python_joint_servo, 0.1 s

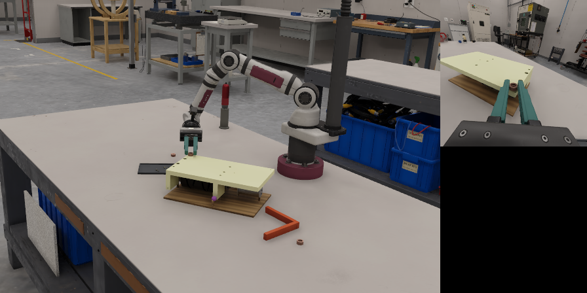R joints 51 64 90 35 106 -9, 398 -137 107, 53 83 -21, 84 -54 1, 18. Camera 1306 1280 699, -56 -77 -32, -81 58 4
arm.servo_j([0.898, 1.113, 1.573, 0.603, 1.843, -0.163])
arm.gripper.move(0.018)

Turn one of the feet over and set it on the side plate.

arm.servo_j([0.896, 1.115, 1.573, 0.607, 1.840, -0.164])
arm.gripper.move(0.032)
